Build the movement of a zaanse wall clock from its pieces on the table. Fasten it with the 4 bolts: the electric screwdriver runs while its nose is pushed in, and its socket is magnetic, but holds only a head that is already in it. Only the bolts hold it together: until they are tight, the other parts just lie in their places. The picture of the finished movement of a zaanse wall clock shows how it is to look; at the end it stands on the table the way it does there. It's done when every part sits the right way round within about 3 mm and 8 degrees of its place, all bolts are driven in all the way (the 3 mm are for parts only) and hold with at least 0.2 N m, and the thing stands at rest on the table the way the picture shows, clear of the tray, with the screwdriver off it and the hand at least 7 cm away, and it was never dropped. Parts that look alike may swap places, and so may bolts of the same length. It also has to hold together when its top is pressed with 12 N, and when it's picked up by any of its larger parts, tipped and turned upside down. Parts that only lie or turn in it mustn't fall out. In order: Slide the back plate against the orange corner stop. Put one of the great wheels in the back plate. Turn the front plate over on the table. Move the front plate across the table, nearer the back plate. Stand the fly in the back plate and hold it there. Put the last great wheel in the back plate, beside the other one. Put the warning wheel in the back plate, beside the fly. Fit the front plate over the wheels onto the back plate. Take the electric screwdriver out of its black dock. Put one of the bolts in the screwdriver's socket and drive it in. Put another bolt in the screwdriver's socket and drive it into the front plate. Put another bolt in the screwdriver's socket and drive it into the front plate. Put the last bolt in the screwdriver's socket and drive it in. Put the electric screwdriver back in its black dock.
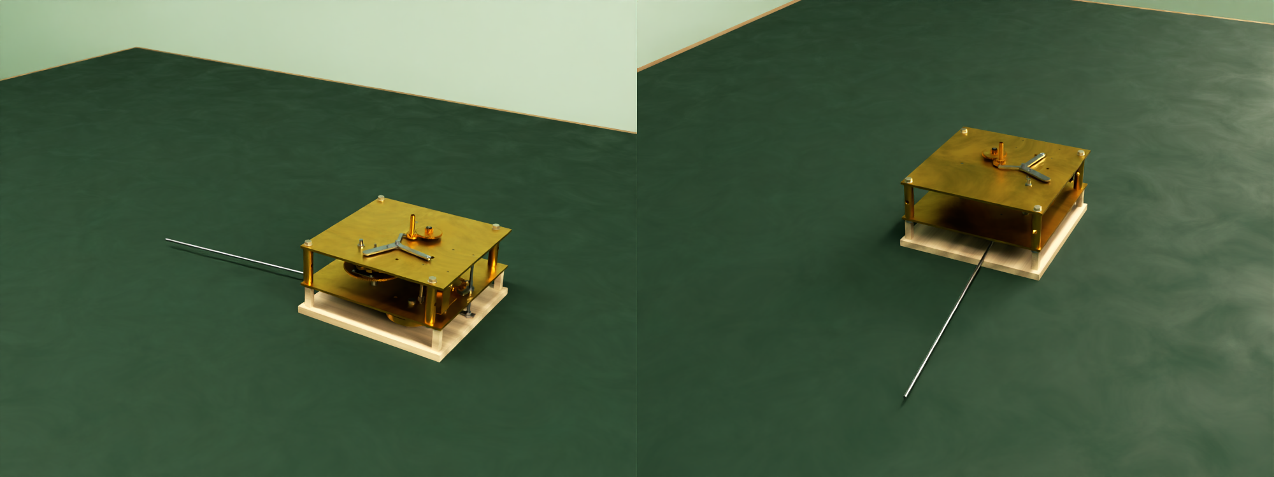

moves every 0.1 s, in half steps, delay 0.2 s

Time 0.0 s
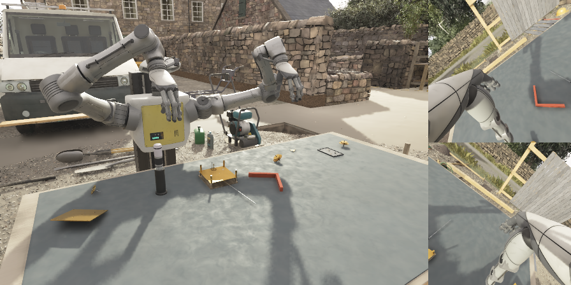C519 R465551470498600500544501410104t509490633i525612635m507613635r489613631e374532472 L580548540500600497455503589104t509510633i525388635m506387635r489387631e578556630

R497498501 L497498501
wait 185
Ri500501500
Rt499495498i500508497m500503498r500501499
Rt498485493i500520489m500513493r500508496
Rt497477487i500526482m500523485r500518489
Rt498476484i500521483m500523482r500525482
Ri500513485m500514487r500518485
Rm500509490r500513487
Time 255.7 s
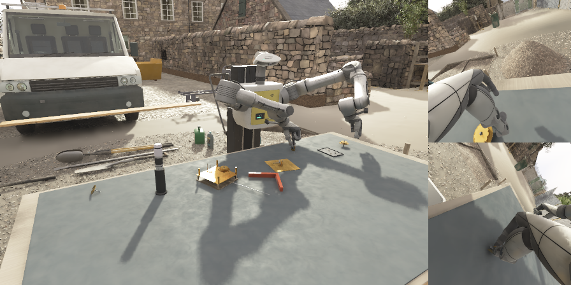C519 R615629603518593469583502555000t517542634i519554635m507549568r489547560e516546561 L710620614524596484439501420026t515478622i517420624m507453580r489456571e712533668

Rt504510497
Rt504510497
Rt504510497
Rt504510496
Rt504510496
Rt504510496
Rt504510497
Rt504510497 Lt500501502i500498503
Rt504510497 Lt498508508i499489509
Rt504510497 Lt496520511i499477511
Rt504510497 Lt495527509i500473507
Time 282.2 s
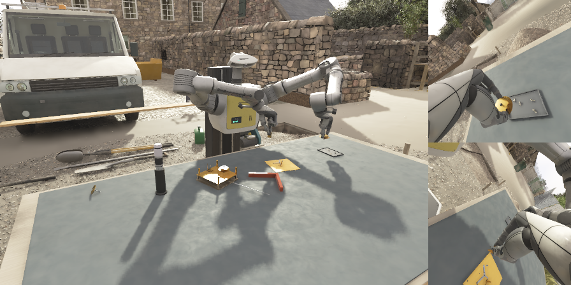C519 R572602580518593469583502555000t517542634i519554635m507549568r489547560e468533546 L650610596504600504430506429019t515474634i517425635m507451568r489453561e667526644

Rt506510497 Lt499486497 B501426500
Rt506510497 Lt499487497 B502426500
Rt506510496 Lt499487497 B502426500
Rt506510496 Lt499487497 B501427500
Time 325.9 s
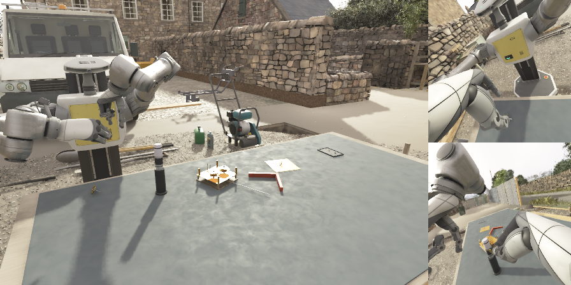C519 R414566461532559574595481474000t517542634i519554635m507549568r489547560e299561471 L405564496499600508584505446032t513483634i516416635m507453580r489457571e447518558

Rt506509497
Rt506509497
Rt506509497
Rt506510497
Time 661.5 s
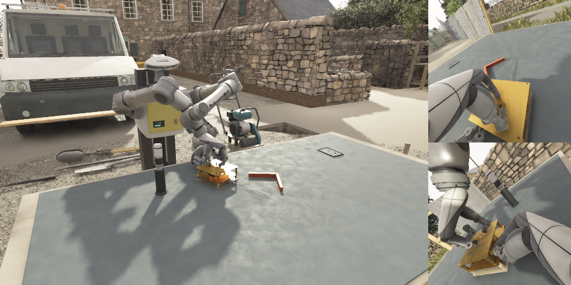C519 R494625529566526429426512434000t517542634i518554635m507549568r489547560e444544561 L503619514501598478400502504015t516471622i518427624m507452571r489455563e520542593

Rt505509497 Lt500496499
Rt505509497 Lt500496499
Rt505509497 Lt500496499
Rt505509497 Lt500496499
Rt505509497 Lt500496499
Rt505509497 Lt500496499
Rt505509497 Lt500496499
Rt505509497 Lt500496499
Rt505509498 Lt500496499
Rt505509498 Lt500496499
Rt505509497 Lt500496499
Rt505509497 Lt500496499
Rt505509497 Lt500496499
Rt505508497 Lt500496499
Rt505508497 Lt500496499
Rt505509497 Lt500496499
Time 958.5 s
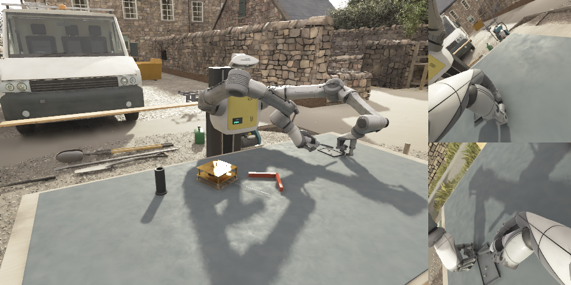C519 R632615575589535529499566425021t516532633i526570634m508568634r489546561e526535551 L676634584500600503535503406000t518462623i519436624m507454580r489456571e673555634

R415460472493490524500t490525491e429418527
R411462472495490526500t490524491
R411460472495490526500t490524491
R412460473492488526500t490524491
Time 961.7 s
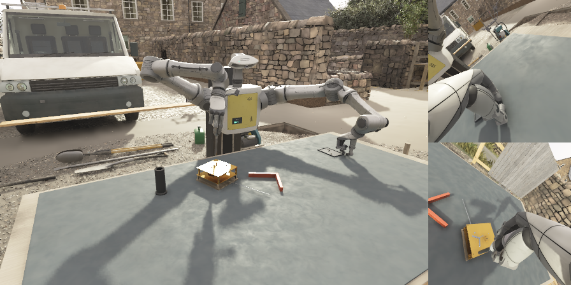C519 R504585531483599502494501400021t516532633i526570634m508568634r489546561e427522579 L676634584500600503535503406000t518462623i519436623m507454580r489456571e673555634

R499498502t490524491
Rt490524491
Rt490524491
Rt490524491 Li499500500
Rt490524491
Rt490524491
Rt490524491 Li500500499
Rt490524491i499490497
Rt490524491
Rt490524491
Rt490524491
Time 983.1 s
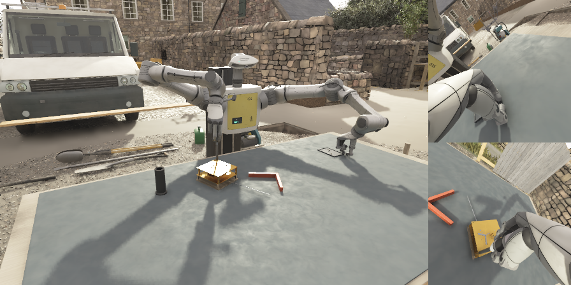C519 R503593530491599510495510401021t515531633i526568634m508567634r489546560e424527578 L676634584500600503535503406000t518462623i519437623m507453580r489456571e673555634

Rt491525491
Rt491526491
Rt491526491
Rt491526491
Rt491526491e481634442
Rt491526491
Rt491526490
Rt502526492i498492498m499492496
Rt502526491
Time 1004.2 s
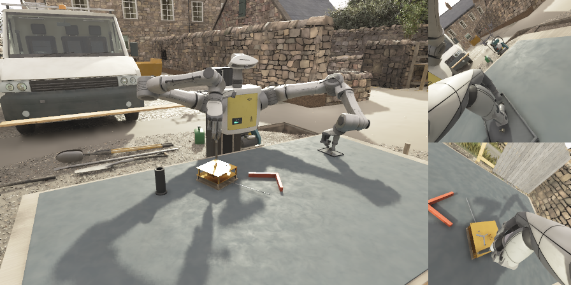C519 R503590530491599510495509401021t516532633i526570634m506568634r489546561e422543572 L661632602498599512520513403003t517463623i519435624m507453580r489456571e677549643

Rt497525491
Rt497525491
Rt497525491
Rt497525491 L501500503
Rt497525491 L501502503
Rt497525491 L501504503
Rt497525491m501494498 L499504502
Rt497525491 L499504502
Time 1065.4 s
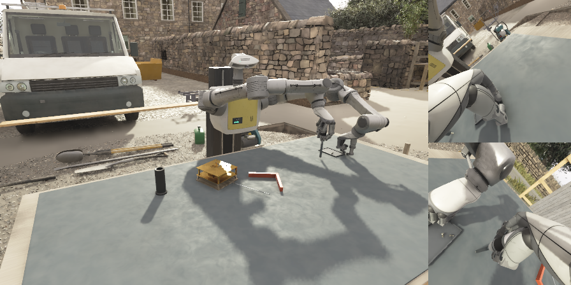C519 R639606567483599500545508411019t516532633i526570634m507565634r489546561e550542564 L677634585500600503536503407001t518462622i519437624m507453580r489457571e674555635

Rt492525490
Rt492525490
Rt492525490e504496505
Rt492525490
Rt492525490
Rt492525490
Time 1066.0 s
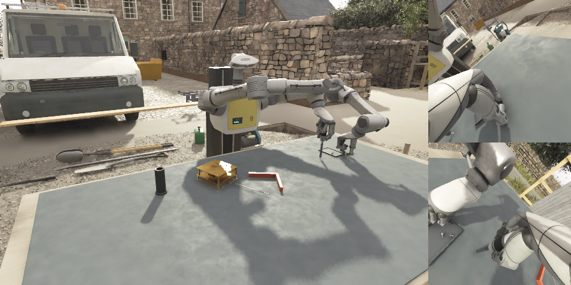C519 R639606567483599500545508411019t516532633i526570634m507565634r489546561e551541564 L677634585500600503536503407001t518462622i519437624m507453580r489457571e674555635

Rt492525490
R496502502t492525490
Rt492525490
Rt492525490
Rt492525490 Li499499501
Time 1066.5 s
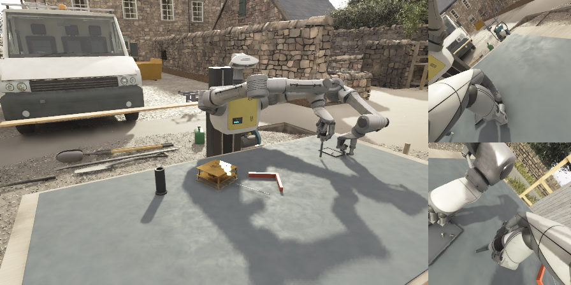C519 R639606567483599500545508411019t516532633i526570634m507565634r489546561e550541564 L677634585500600503536503407001t518462622i519437624m507453580r489457571e674555635

Rt492525490
Rt492525490
Rt492525490
Rt492525490
Rt492525490 Li499498500
Rt492525490
Rt492525490
Rt495524491
R497504501t496512496i499494498m501500500
Rt500499500i500500501m500501500 Li499499501
Ri500501500
Ri500501500
Rt500500499i500501499m500501500
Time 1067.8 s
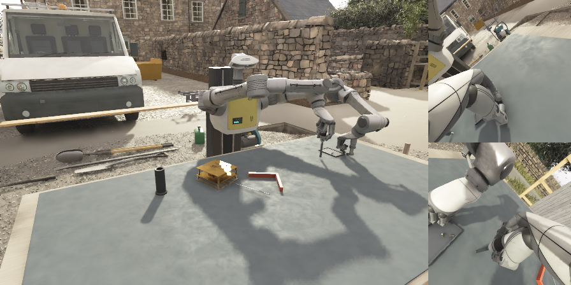C519 R639606567483599500545508411021t515531633i526570634m507565634r489546561e550541564 L677634585500600503536503407001t518462622i519436623m507453580r489457571e674555635

Ri500502500m500502500
Rt499496499i500505500m500506500r500499501
Rt499495501i500506501m500509501r500499502
Rt499495501m500508501r500498508
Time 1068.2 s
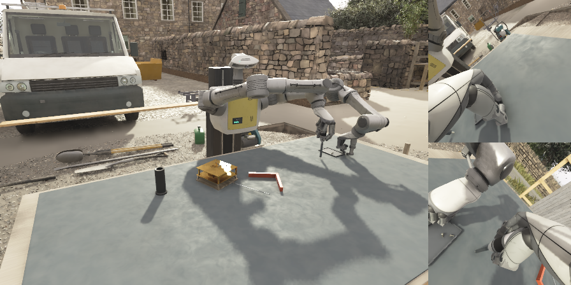C519 R639606567483599500545508411024t515529633i526572634m507566634r489546561e550541564 L677634585500600503536503407001t518462622i519436624m507453580r489457571e674555635

Rt499496501m500505501r500497508
Rt500500501i500500501r501497509
Ri500499501r500499508
Rr500501507
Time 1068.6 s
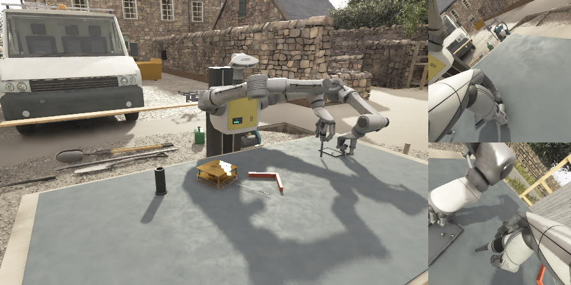C519 R639606567483599500545508411037t514523634i526578635m507575635r489544567e550541564 L677634585500600503536503407001t518462622i519436624m507453580r489457571e674555635

Rt500501500r500501505
Rt500501500r500501499 Li499499501
Rr500500496
Rt500501500
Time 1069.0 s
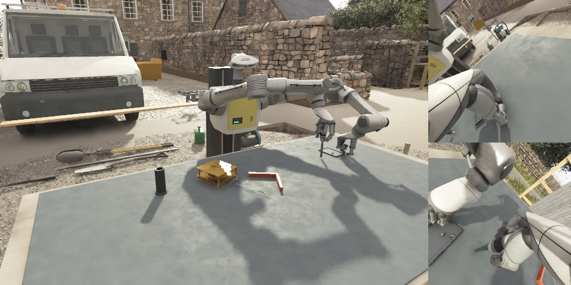C519 R639606567483599500545508411036t514524635i526577636m507576635r489543576e550541564 L677634585500600503536503407001t518462622i519436624m507453580r489457571e674555635

R498502503501500498500
R499502504503500495500r500500499
R501502503504500493500
R502504504504502493500t500501499
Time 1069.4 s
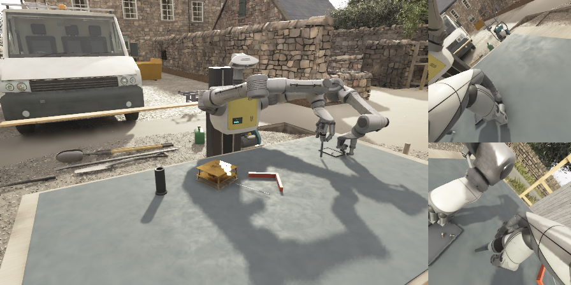C519 R639606567484599500545508411036t514525634i526577636m507576635r489543572e550541564 L677634585500600503536503407001t518462622i519437624m507453580r489457571e674555635

R501504503503500495500
R499502502502500497500
hold
hold
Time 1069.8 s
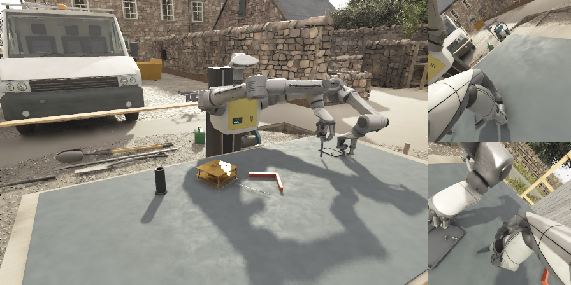C519 R641606568488599503545508411035t514525634i526577636m507576635r489544571e549541563 L677634585500600503536503407001t518462622i519437624m507453580r489457571e674555635

hold
hold
Rt500498500i500496499m500499500
Rt500498501i500493500m500496501
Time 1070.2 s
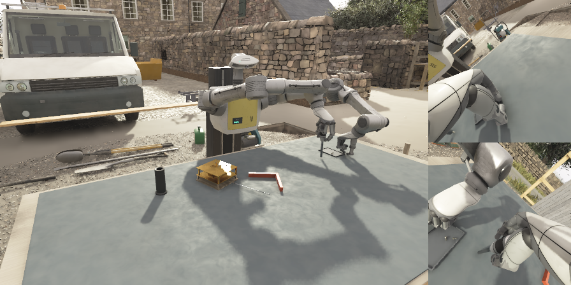C519 R641606568489599503545508411035t515526634i526577636m507576635r489544571e549541563 L677634585500600503536503407001t518462622i519437624m507453580r489457571e674555635

hold
Ri500495500m500495500
Ri500494500m500494500
Ri500493500m500494500
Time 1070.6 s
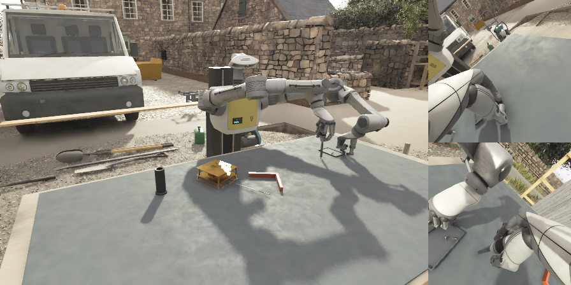C519 R641606568489599503545508411032t514523634i526571636m507572636r489544571e549541563 L677634585500600503536503407001t518462622i519437624m507453580r489457571e674555635

Ri499499500m500495500
Rm500494500
Rt501509498i499493498m500497498
Rt502519495i498487496m499492496r500500497 Li500499500
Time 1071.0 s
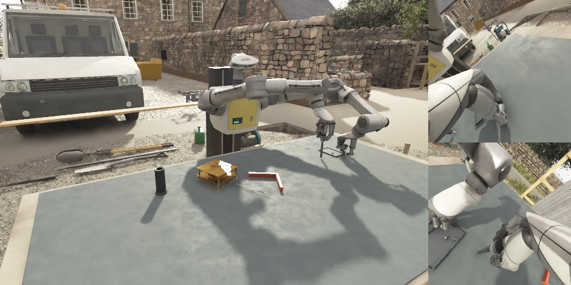C519 R641606568489599503545508411028t514523635i526568636m507567636r489543571e549541563 L677634585500600503536503407001t518462622i519437624m507453580r489457571e674555635

Rt503528492i498482494m499488493
Rt502526492i497482493m499486493r500500497
Rt502525492r500500497
Rt501525492r500500497
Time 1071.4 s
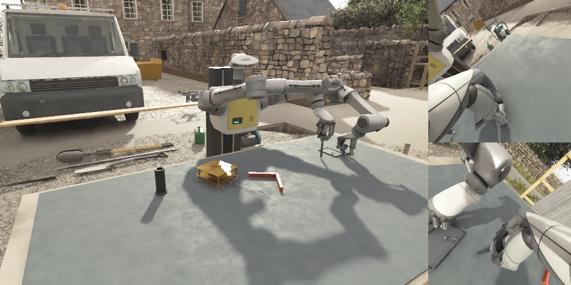C519 R641606568489599503545508411020t515529633i527566636m506565635r489543570e549541563 L677634585500600503536503407001t518462622i519436624m507453580r489457571e674555635

Rt501525492r500500497
Rt501525492r500500497 Li499500501
Rt501525492m500488495r500500497
Rt501525492r500500497
Rt501525492r500501497
Rt501525492r501501497
Rt501525492
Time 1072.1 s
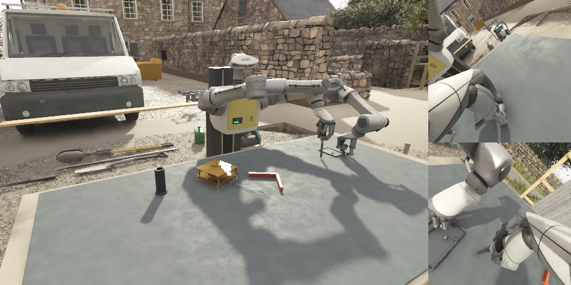C519 R641606568489599503545508411020t515529634i527566636m507565635r489543565e549541563 L677634585500600503536503407001t518462622i519437624m507453580r489457571e674555635

Rt501525492r500501497
Rt501525492
Rt500525492
Rt500525492 Li499499500
Rt500525492r500501498
Rt500525492
Rt500525492m499488494
Rt500525492i496483494
Rt500525492r501501498
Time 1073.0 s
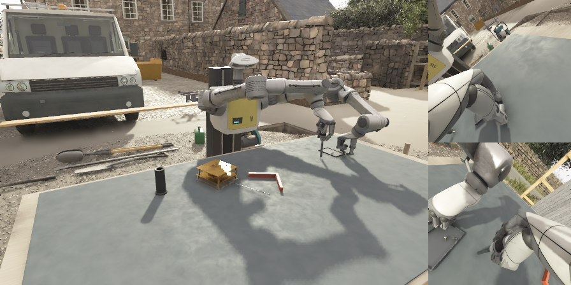C519 R641606568489599503545508411020t515529634i527566636m507565635r488545562e549541563 L677634585500600503536503407001t518462622i519437624m507453580r489457571e674555635

Rt500525492
Rt500525492
R496502502t500525492
Rt500525492
Rt500525492
Rt499525492
Rt499525492
Rt499525492
Rt499525492
Rt499525492
Rt499525492
Rt499525492
Rt499525492
Rt499525492 Li499500501
Rt499525492
Rt498525492
Rt498525492
Rt498525492
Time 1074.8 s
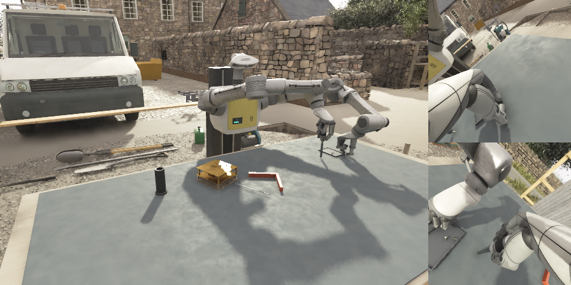C519 R641606568489599503545508411020t515529634i526566636m507564635r489545562e549541563 L677634585500600503536503407001t518462622i519437624m507453580r489457571e674555635

Rt498525492
Rt498525492 Li499499500
Rt498525492
R496500502t498525492
R496492502t498525492
R494478501t498525492
R492456494t498525492
R482438488t497525492
R456446475502502501500t497525492
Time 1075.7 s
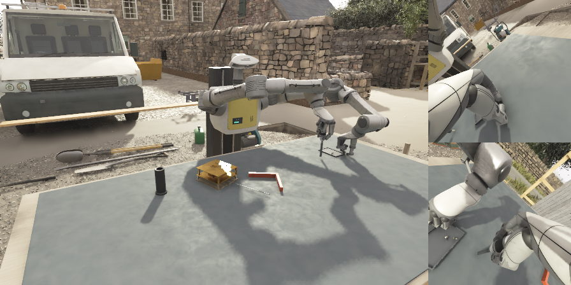C519 R640604568489599503545508411020t515529634i526566636m507564635r489545562e549541563 L677634585500600503536503407001t518462622i519436624m507453580r489457571e674555635

R431460463503504499500t497525492
R415474455503504499500t497525492
R411478453502504501500t497525492
R411480453502506501500t497525492
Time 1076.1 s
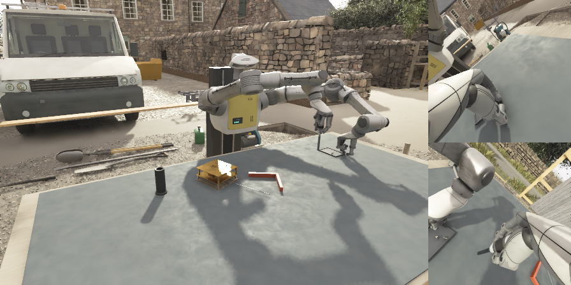C519 R632594563489599504544509410020t515529634i526566636m507564635r489545562e540535559 L677634585500600503536503407001t518462622i519437624m507453580r489457571e674555635

R411480453503506502500t497525492
R411480450503504502500t497525492
R414478449503504502500t497525492
R414476452502504501500t497525492
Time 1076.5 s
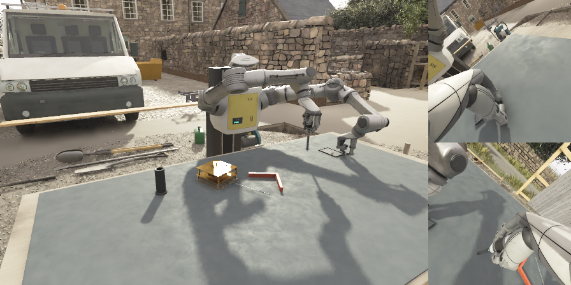C519 R614590553489599506540510409020t515529634i526566636m507564635r489545562e522532551 L677634585500600503536503407001t518462622i519436624m507453580r489457571e674555636

R412476451502506501500t496525492m499489495
R412480451502506501500t496525492
R412486451503506502500t496525492
R414490452t496525492
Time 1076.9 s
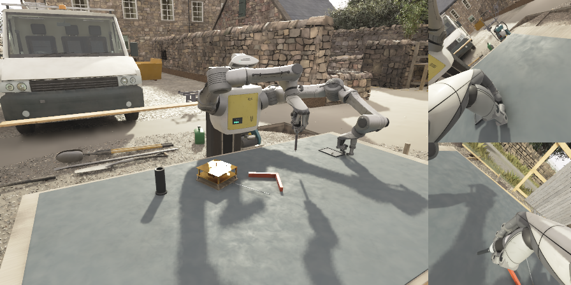C519 R596586542489599507537511408020t515529634i526566636m507564635r489545562e503531546 L677634585500600503536503407001t518462622i519436624m507453580r489457571e674555636

R415490450503504499500t496525492
R412490451503506499500t496525492
R410488452t496525492
R409488453502504501500t496525492
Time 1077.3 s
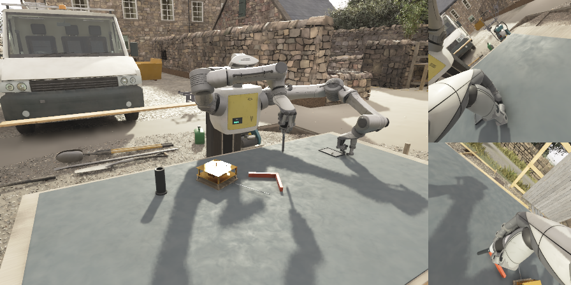C519 R578584531489599510534513407020t515529634i526565636m507564635r489545562e484533545 L677634585500600503536503407001t518462622i519436624m507453580r489457571e674555636

R411486453502506501500t495525492
R414486452502506501500t495525492
R415490450502504501500t495525492
R415492450503504499500t495525492e439508519
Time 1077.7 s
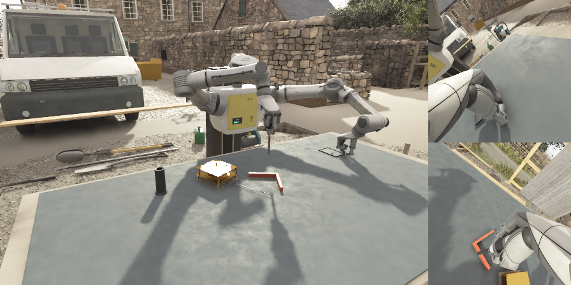C519 R559582521490599511531514406020t515529634i526565636m507564635r489545562e466535547 L677634585500600503536503407001t518462622i519437624m507453580r489457571e674555636

R414496449503506499500t495525492
R412496448502506501500t495525492 Li500500501
R411500450502504501500t495525492
R412502451502504501500t495525492
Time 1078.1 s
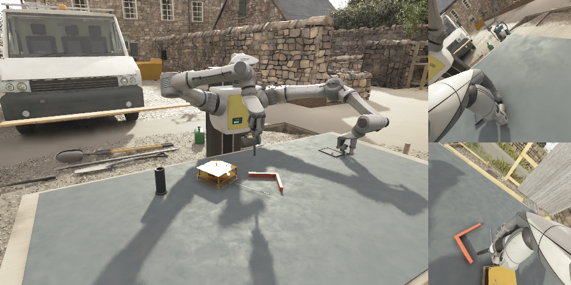C519 R541581510491599513528515405019t515529634i526565636m507564635r489545562e452537552 L677634585500600503536503407001t518462622i519437624m507453580r489457571e674555636

R415502450500504500500t494525492
R415500450500506500500t494525492
R416498453502506501500t494525492 Li499499500
R421502457502504501500t494525491r500501498
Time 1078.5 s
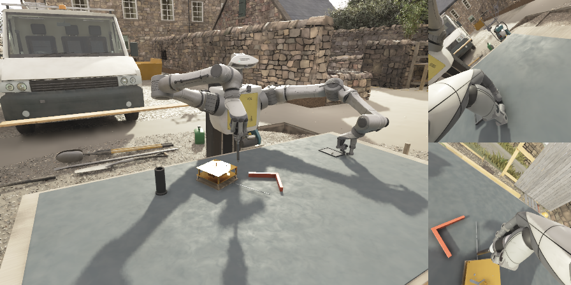C519 R523582499491598515525517405019t515529634i526565636m507564635r489545562e441540556 L677634585500600503536503407001t518462622i519437624m507453580r489457571e674555636

R432510464500504500500t494525491
R457518478t494525491
R481524492t494525492r500501499e495504504
R496520499500500500500t494525492
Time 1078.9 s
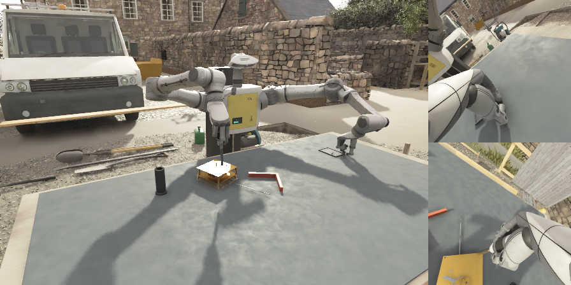C519 R506583489491598517521518404019t515529634i526565636m507564635r489546561e434542560 L677634585500600503536503407001t518462622i519437624m507453580r489457571e674555636

R500510500t494525492
Rt493525491i497484494
R501500503t493525491
Rt493525491
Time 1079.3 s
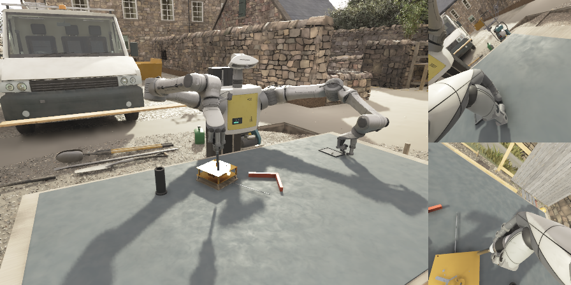C519 R504588487491598517521518404019t515529634i526565636m507564635r488546561e433543561 L677634585500600503536503407001t518462622i519437624m507453580r489457571e674555636

Rt493525492
Rt493525492
Rt493525492
Rt493525492
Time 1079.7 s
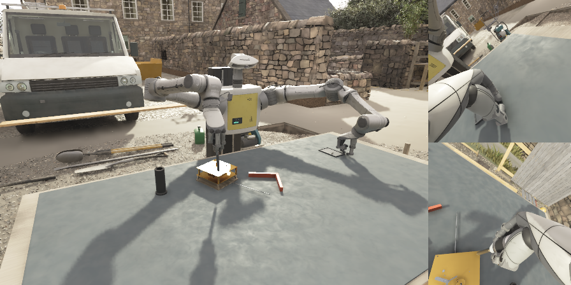C519 R504588488491598517521518404019t515529633i526565636m507564635r488546561e433543561 L677634585500600503536503407001t518462622i519437624m507453580r489457571e674555636

Rt493525492
Rt493525492
Rt492525492
Rt492525492m499490496
Rt492525492
Rt492525491
Rt492525491
Rt492525491
Rt492525491
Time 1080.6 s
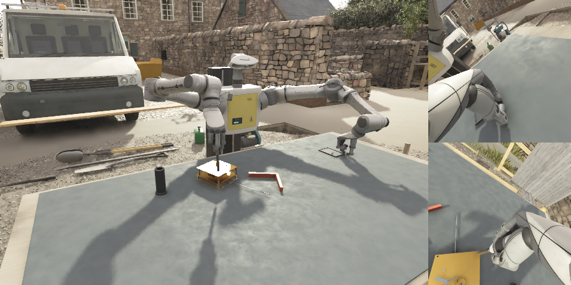C519 R504588488491598517521518404019t515529633i526565636m506563635r488546561e433543561 L677634585500600503536503407001t518462622i519437624m507453580r489457571e674555636

Rt492525491
Rt491525492
Rt491525492
Rt491525491
Rt491525491
Rt491525491
Rt491525491
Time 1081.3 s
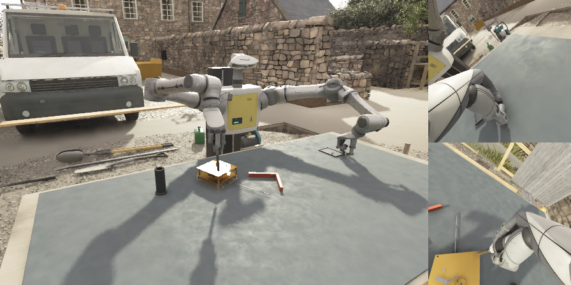C519 R504588488491598517521518404019t515528633i526565636m506563635r488546561e433543561 L677634585500600503536503407001t518462622i519437624m507453580r489457571e674555636

Rt491525491
Rt491525491
Rt491525492
Rt491525492
Rt491525492
Rt491525491
Rt491525491
Rt491525491
Rt491525492
Rt491525492
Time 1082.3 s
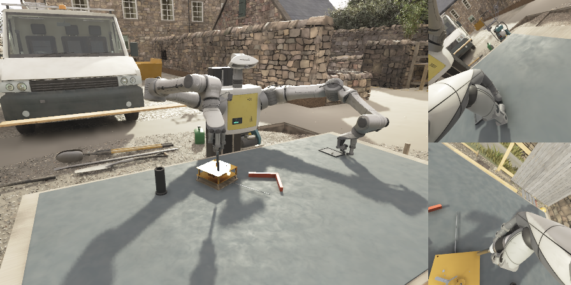C519 R504588488491598517521518404019t515528633i526565636m506563635r488546561e433543561 L677634585500600503536503407001t518462622i519437624m507453580r489457571e674555636

Rt491525492
Rt491525492
Rt491525492
Rt491526491
Rt491526491
Rt491526492
Rt491525492
Rt491525492
Rt491525491m500491495
Rt491525492
Rt491525492
Rt491525492m500491496
Rt491525492
Rt491525492
Rt491525492
Rt491525492
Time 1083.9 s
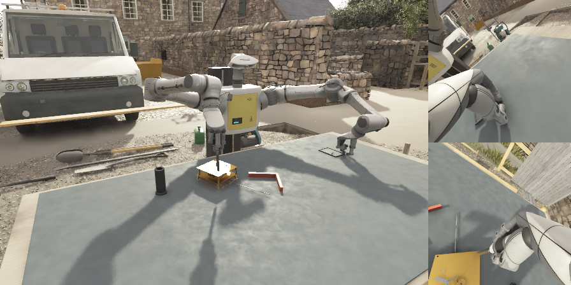C519 R504588488491598517521518404019t515528633i526565636m507563635r488546561e433543561 L677634585500600503536503407001t518462622i519437624m507453580r489457571e674555636

Rt491525492
Rt491525492
Rt491525492
Rt491525492
Rt491525492
Rt491525492
Rt491525492
Rt491525492
Rt491525492i497484494
Rt491525492
R500498500t491525492
R501502496t491526491
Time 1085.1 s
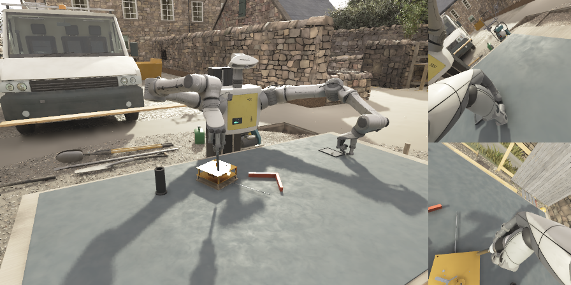C519 R504588488491598517521518404019t515528633i527565636m507563635r488546561e433543561 L677634585500600503536503407001t518462622i519437624m507453580r489457571e674555636

R502504494t491526491i496485494
R502502497t491525491
R501500498t491525492
Rt491525492
